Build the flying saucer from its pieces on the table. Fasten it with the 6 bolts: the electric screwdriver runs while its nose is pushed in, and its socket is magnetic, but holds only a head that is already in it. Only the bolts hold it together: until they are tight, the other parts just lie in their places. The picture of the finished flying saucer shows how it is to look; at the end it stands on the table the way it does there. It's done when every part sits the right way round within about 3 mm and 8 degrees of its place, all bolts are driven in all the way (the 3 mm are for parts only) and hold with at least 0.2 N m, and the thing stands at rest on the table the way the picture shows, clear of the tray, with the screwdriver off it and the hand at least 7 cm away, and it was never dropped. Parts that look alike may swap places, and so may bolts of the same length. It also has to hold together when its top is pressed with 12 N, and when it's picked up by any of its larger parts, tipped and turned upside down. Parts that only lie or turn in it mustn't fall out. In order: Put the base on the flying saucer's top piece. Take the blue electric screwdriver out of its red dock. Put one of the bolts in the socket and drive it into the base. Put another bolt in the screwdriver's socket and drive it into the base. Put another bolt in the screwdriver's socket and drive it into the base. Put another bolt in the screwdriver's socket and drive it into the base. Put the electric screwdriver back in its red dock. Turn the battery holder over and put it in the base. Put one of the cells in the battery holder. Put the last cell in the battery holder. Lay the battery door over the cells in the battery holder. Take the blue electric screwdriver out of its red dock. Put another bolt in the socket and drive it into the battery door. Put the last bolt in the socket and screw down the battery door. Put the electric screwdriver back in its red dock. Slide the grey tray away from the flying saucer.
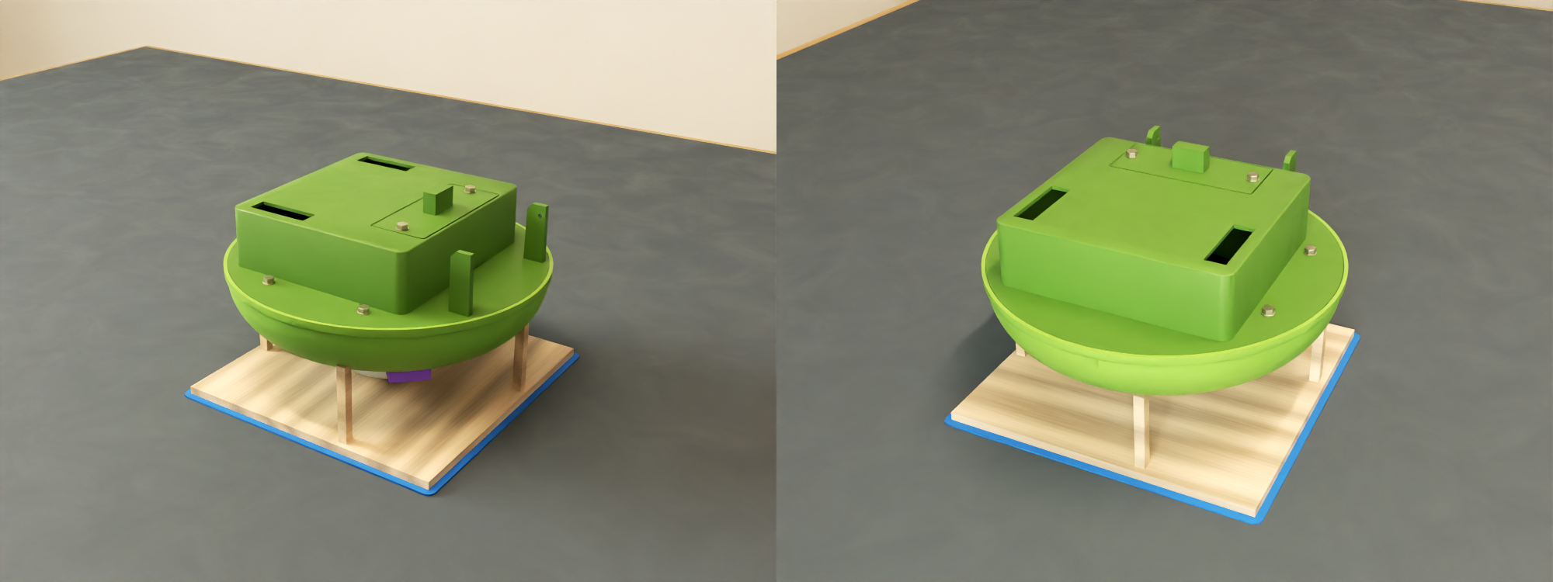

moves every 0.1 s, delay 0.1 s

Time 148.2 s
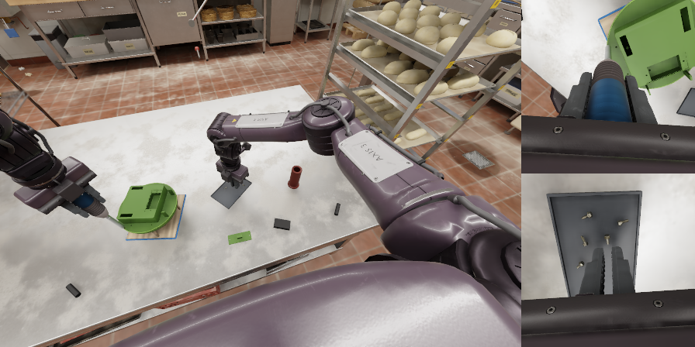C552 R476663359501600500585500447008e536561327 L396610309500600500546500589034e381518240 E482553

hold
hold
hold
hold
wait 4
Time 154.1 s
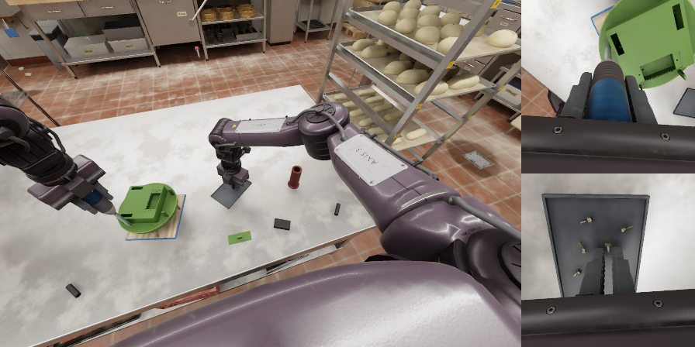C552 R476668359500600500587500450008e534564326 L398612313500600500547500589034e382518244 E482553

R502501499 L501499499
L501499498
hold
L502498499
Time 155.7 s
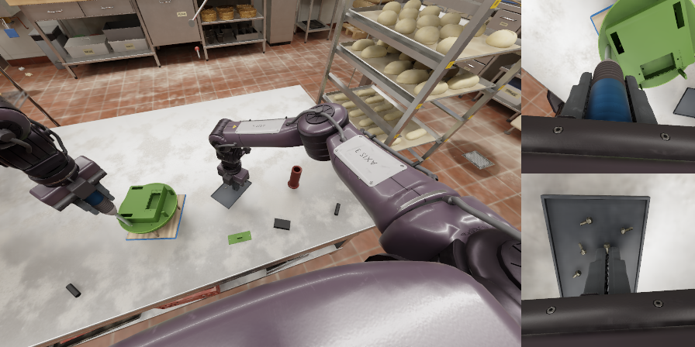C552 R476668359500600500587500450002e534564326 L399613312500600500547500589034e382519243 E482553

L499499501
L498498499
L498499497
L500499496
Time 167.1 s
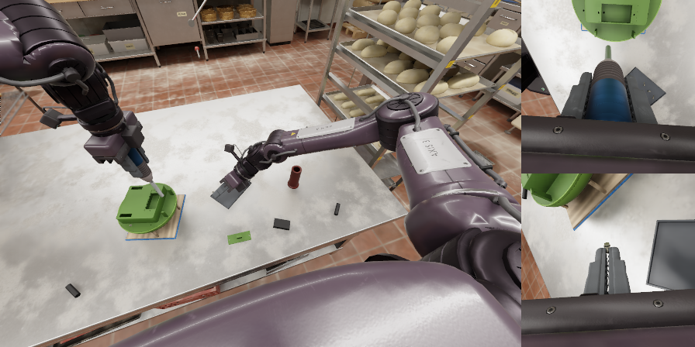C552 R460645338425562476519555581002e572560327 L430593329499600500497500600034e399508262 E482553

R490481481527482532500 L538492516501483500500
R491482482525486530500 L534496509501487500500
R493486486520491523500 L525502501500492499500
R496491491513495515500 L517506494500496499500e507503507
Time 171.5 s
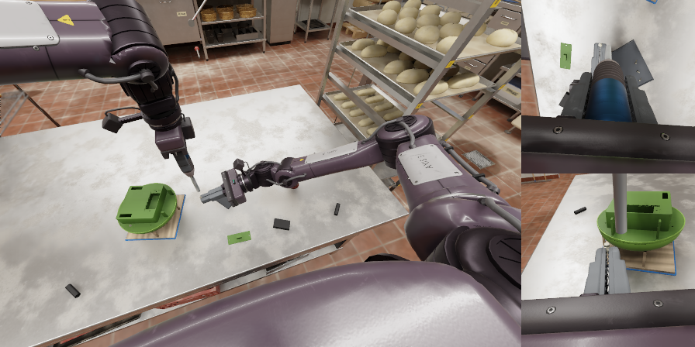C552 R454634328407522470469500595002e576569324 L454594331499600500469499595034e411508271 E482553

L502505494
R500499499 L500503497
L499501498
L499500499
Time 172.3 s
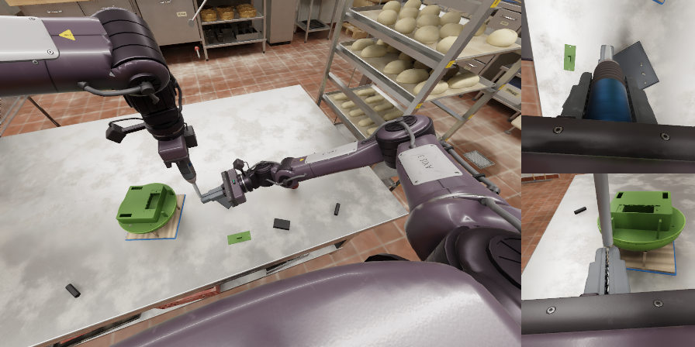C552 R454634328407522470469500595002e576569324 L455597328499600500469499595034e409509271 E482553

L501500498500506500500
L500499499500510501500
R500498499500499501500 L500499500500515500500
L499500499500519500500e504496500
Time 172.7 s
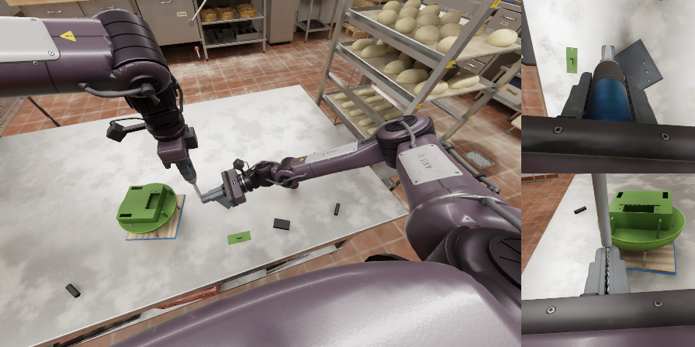C552 R454634328407522470469500595002e576569324 L455597328499600500478500597034e410508271 E482553

L499500499500521500500
L499500498501524500500
L500500498501526500500
L500499498501527501500e507494499
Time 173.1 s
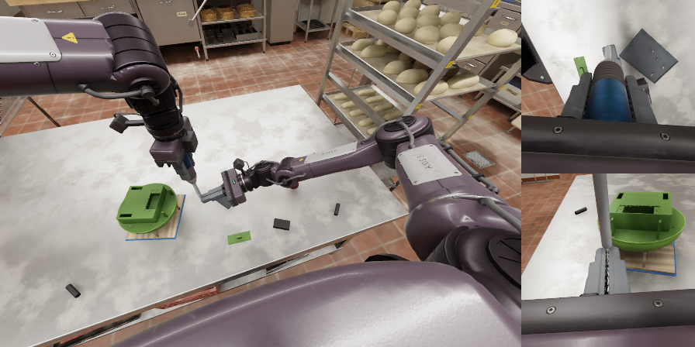C552 R454634328407521470469500595001e576569324 L455598328500600500510500599034e410507270 E482553

L500499498500527501500
L500499499500527500500
L500500499501527500500
L499499498501527500500e506493498
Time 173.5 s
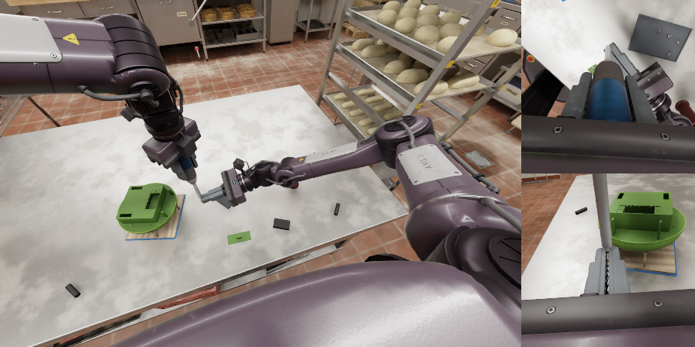C552 R454634328407521469469500595001e576569324 L455598328500600500549500587034e412504270 E482553

L499499498501527500500
L500499498501527500500
L500499499500527500500
L500499499500527500500
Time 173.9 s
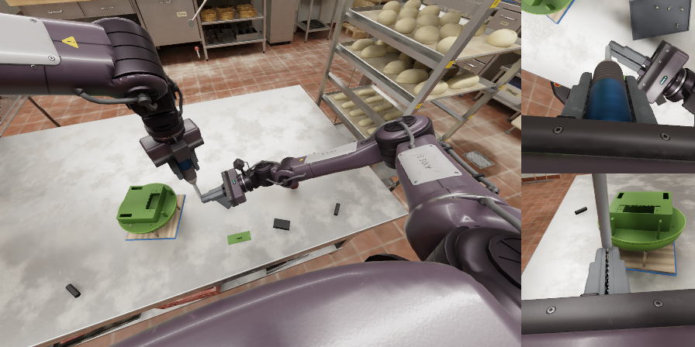C552 R454634328407521470469500595001e576569324 L455598328500600500581500559034e414501268 E482553

L500499499501527500500
L499499499501527500500e507494498
L499499499501527500500
L500499499501526500500
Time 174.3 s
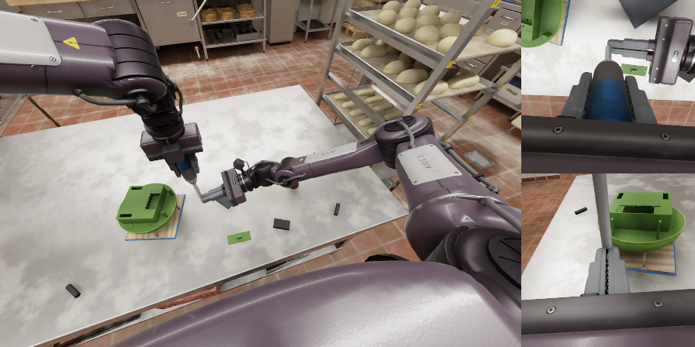C552 R454634328407521470469500595001e576569324 L455598328500600500598500521034e416499267 E482553

L500499499501525500500e501502503
L500499499501522500500
L499500499501517500500
hold
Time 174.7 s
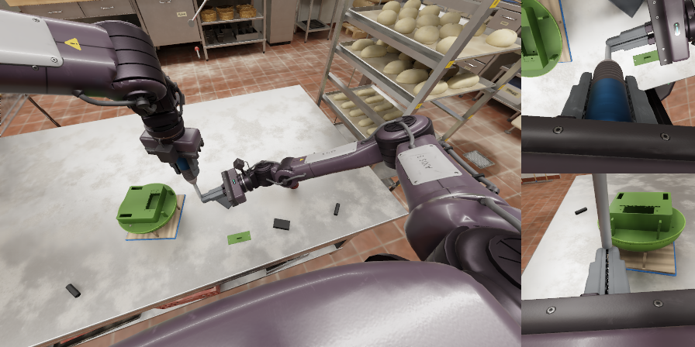C552 R454634328407521470469500595001e576569324 L455598328500600500599500484034e417498267 E482553

L500499499500499500500
L500499499500496500500
L500499499501498500500
hold
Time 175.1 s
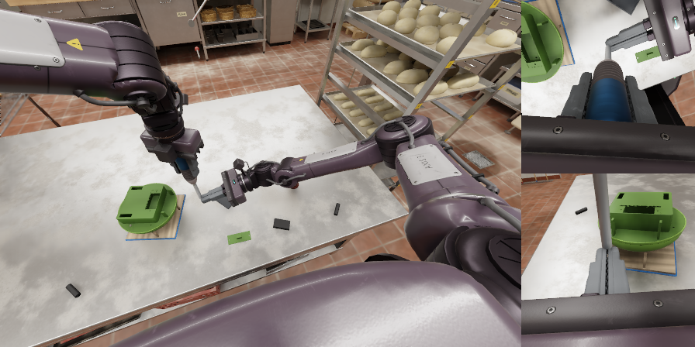C552 R454634328407521469469500595001e576569324 L455598328500600499598500480034e417498267 E482553

hold
hold
hold
hold
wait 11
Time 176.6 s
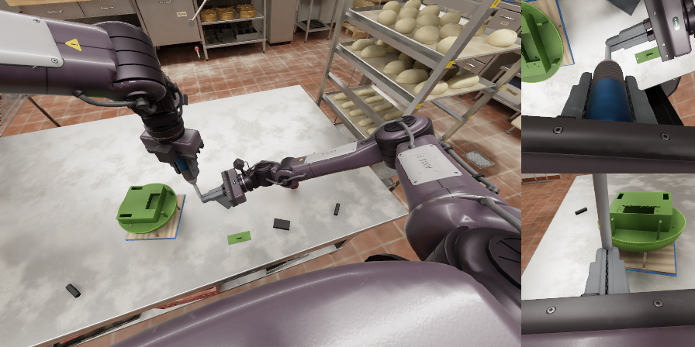C552 R454634328407521469469500595001e576569324 L455598328500600499598500480034e417498267 E482553

hold
hold
hold
hold
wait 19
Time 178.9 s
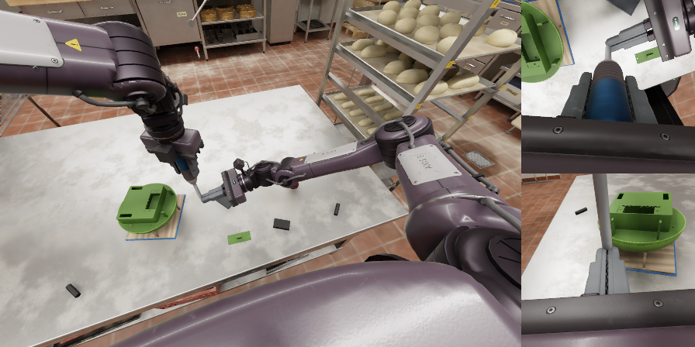C552 R454634328407521469469500595001e576569324 L455598328500600499598500480034e417498267 E482553

hold
hold
hold
hold
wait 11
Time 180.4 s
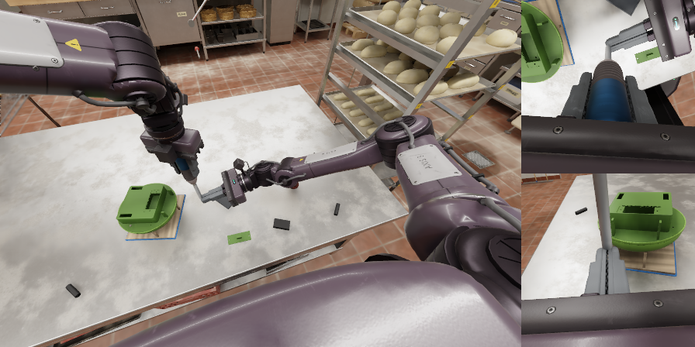C552 R454634328407521469469500595001e576569324 L455598328500600499598500480034e417498267 E482553

hold
hold
hold
hold
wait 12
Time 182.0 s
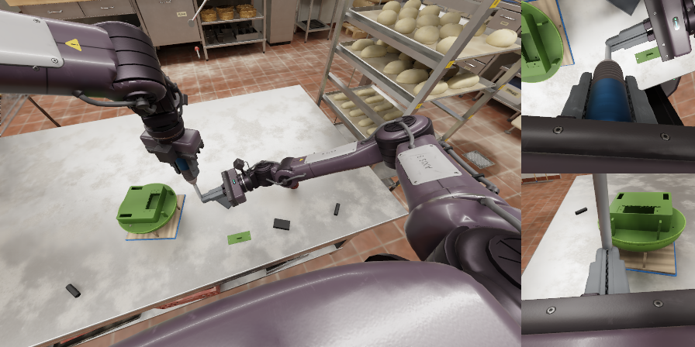C552 R454634328407521469469500595001e576569324 L455598328500600499598500480034e417498267 E482553

hold
hold
hold
hold
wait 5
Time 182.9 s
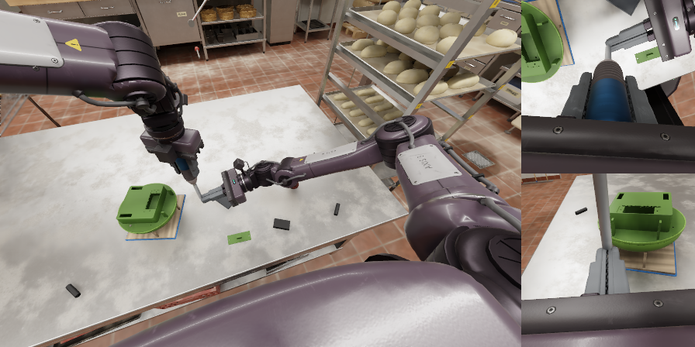C552 R454634328407521469469500595001e576569324 L455598328500600499598499480034e417498267 E482553

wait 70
R500500498500500500514
R500500498500500500508
hold
R500499499
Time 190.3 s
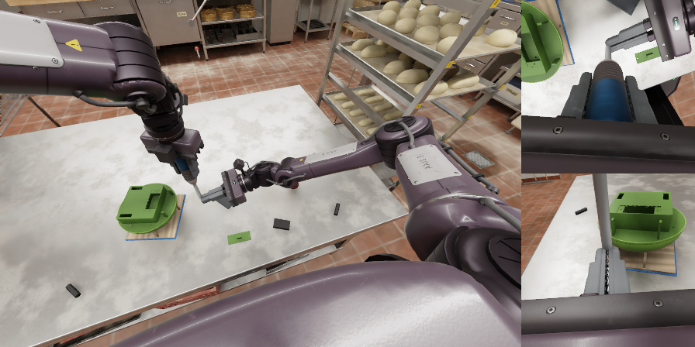C552 R454634328407521469469500595002e576569324 L455598328500600499598499480034e417498267 E482553

hold
hold
hold
hold
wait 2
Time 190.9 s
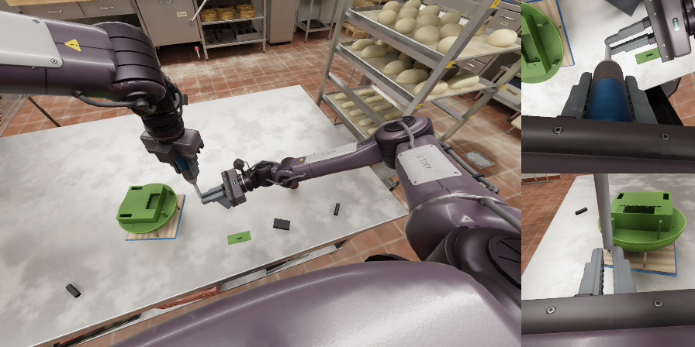C552 R454634328407521469469500595009e576569324 L455598328500600500598500480034e417498266 E482553

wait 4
R501499499 L500497498
R504499500 L500495498
R507498501 L500491498
R510497502 L500488499
R510497502 L500488499
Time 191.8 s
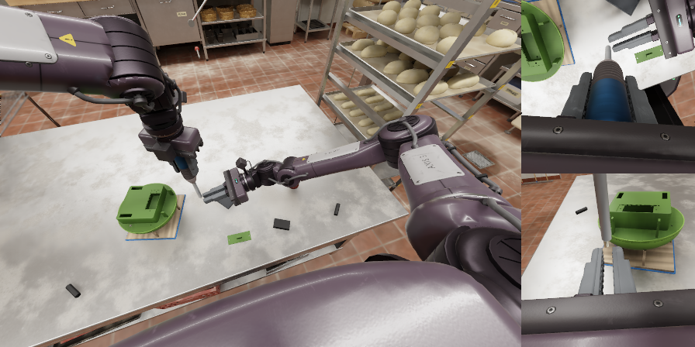C552 R456634328407521469469500595009e577569323 L455596328500600500598500480034e417497266 E482553

R507497501 L500490499
R504498501 L499493499
hold
R500499499
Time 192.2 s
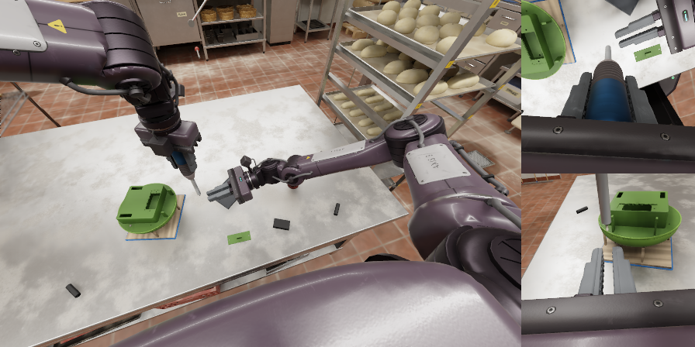C552 R459633330407521469469500595009e579568323 L455593328500600500598500480034e418496264 E482553

hold
hold
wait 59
R500500499499501499500 L498498499500498500500
R500501500494502496500 L494499502500494500500
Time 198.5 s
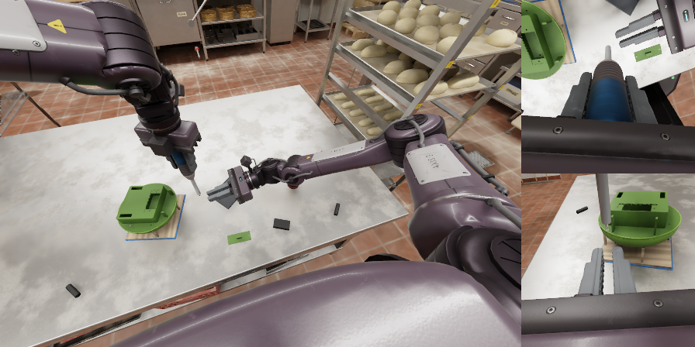C552 R459633330407521470469501595009e580567323 L454593328500600500598500481034e417496264 E482553

R500502502487504491500e497496502 L486501507500489500500
R501505506479507486500 L475502513500481500500e490513508
R501507508471510481500 L466503517501474500500e484520511
R502508509466513477500 L460505521501469500500e483525513
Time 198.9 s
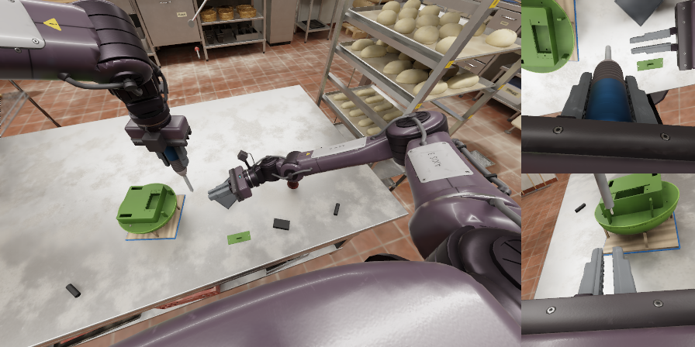C552 R459635332409529471479529593009e579566323 L446594333500600500600500503034e415499266 E482553

R502508510464516476500 L457506523500466500500
R503508510464519476500 L457506523500464500500
R504508510464520476500 L459506522500465500500
R504508510465522476500 L462507519501469501500
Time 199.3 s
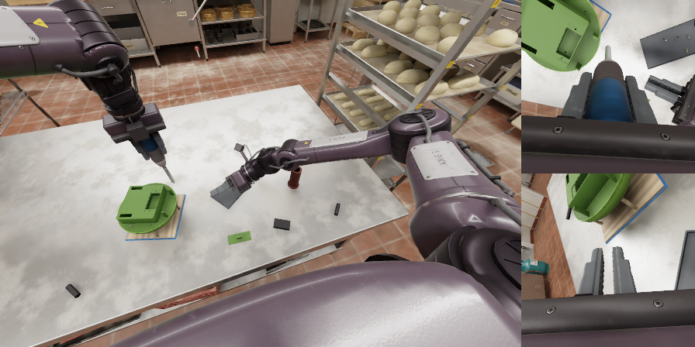C552 R461639336415545473520575563009e580565323 L428597343501600500585499553034e409508270 E482553

R503508510466524476500 L468510515501475501500
R502508510467526477500e488498505 L477514509500482500500
R503508510469528477500 L486517504500489500500
R504508510470530477500 L494518500501495501500
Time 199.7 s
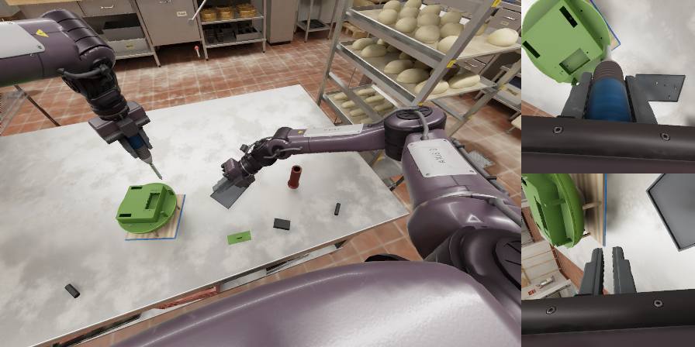C552 R462642342425561476562578505009e577564325 L415602350500600500562500579034e408515275 E482553

R504507510471531478500 L500515497
R505508510473532478500 L502510496500500500500
R504508510474534479500 L501505498
R504508510475536480500
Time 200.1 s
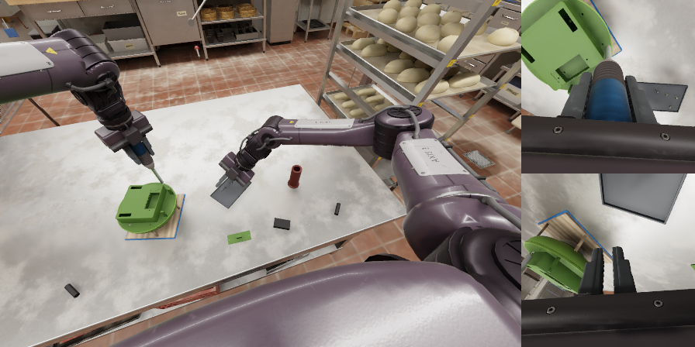C552 R464646347437575480570543443009e572565326 L415609349500600500560500580034e406519276 E482553

R504508510477537480500 L500499498
R504507511479538480500
R504507510481539481500e474501502
R505507510482541482500
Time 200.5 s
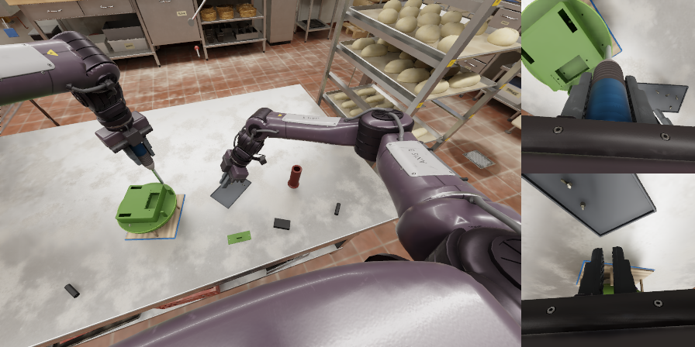C553 R466650352451586484531500405009e564567327 L414609349500600500560500580034e406519276 E482553

R505507510484542482500
R505508510486542483500
R505507511488543484500
R505507511490544484500
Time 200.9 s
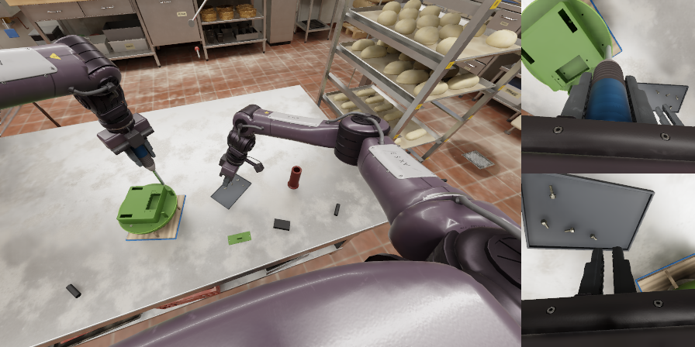C553 R468655357467594489465477409009e554570327 L414611349500600500560500580034e406520276 E482553

R505506510492544485500
R505505510493545485500
R505506510495546486500
R505506510498545487500
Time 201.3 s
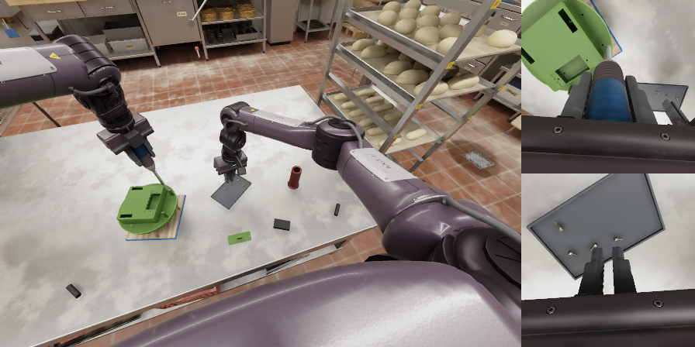C553 R470658362484599494411483457009e542572326 L414611349500600500560500580034e406520276 E482553

R506507509500541488500
R505507507501533491500
R503507504501524494500
R503505501501513497500
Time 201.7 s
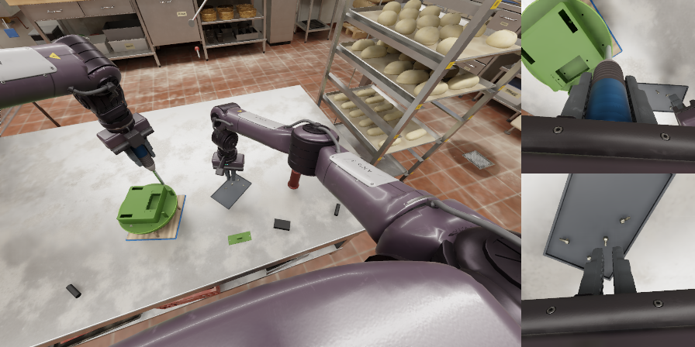C553 R472662367498600499401498512009e529572322 L415611349500600500560500580034e406520276 E482553

R502503499501505499500
R503501499
hold
hold
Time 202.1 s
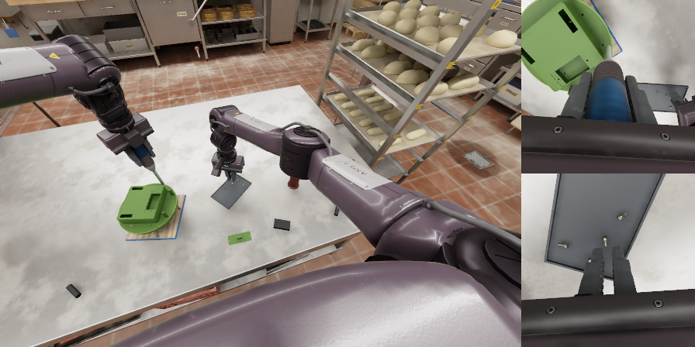C553 R472663367500600499402500520009e524572320 L415611349500600500560500580034e406520276 E482553

hold
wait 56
R502499497500501500500 L501499498
R503501497500502500500 L499500496
R503504497500504500500 L498501494
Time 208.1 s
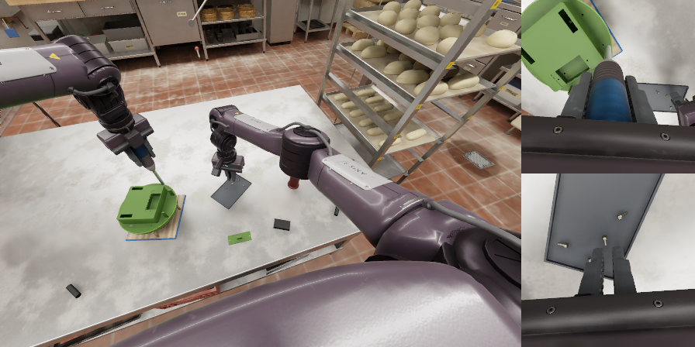C553 R472663368500600499402500521009e524572320 L414611349500600500560500580034e406520276 E482553

R504507498501506500500 L498501493
R504508498501507500500 L499501495
R504507498500505500500 L500500497
R503505497 L501501498e500508504
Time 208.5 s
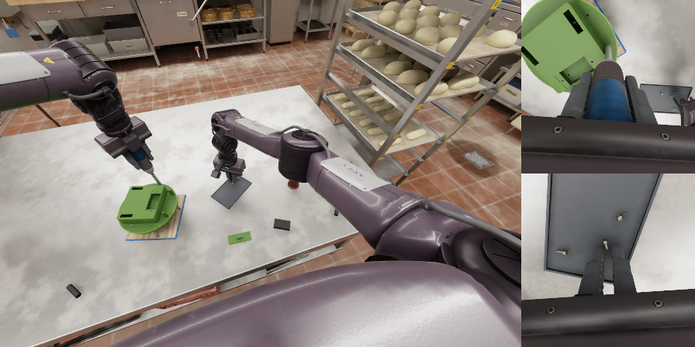C552 R473668368500600500405501530009e522574319 L413612347500600500560500580034e404520274 E482553

R502503497 L501501498
R502501497500500500491 L501501498
L501499499
L501499499
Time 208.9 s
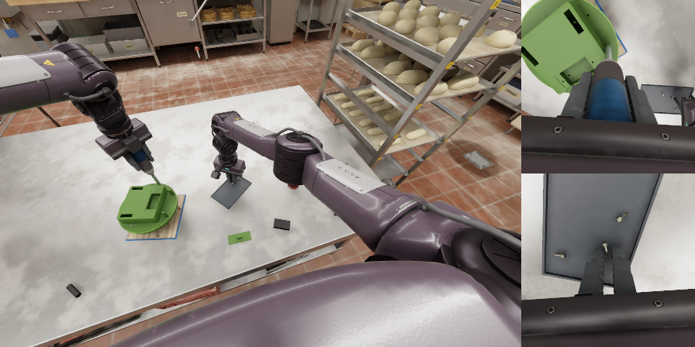C552 R472668368501600499405501530009e520574318 L413613347500600500560500580034e403522275 E482553

hold
L502499499
L503499499
L502499500
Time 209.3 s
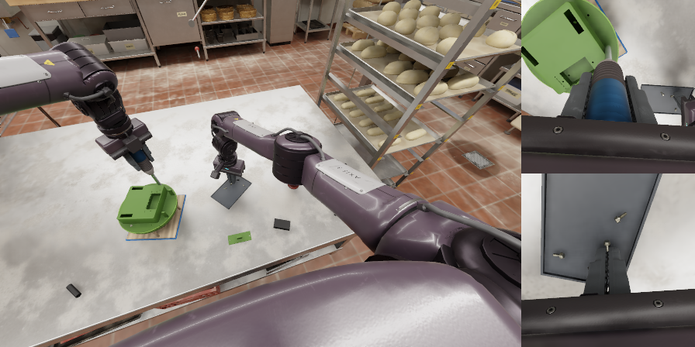C552 R472668368501600500405501530002e520574318 L413613347500600500560500580034e403522275 E482553

L501499501
L500498500
L499498499
L499498498
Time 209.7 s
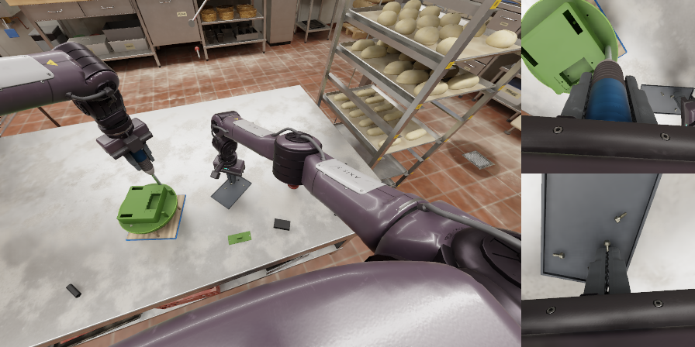C552 R472668368500600499405501530002e520574318 L413613347500600500560500580034e404522275 E482553

L500498497
L502498497
L504498498
L504499500
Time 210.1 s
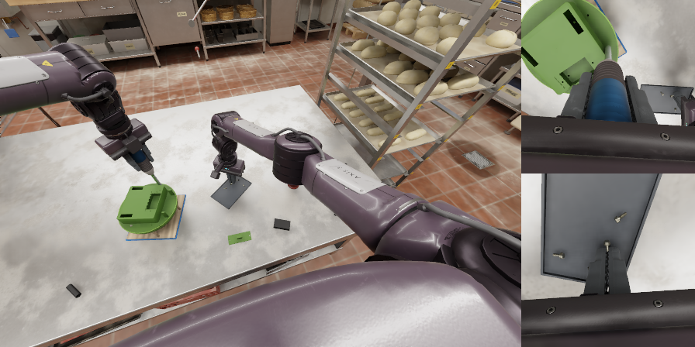C552 R472668368500600500405501530002e520574318 L413613347500600501560499580034e403522274 E482553

L503499501
L501498502
L499498501
L498498499
